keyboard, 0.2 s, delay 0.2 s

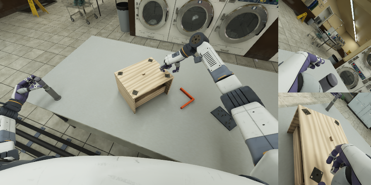R 180 491 506, -1 100 1, -100 -1 6, 27, tips 16 18 107, 16 76 107, 6 43 74, -10 41 66, -22 39 60. L -619 514 449, 67 0 74, 74 0 -67, 96, tips 15 12 123, 21 -104 125, 4 -106 125, -13 -107 122, -28 -103 103. Base. Camera 713, 0 81 58, 100 0 0

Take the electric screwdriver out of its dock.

R> x1 L> d13 f3 w16
